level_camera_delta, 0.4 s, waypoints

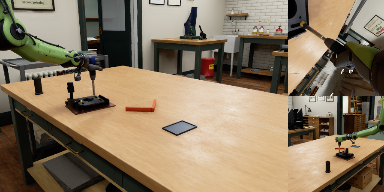R -200 201 1199, 86 14 48, -50 16 85, 0, tips 36 61 104, 20 35 72, 5 34 72, -9 29 68. Base. Camera 389, 0 29 96, 100 1 0

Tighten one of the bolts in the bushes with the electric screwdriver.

R500504501500500501500t499503499i500510486m501508482r499511482 B500500500
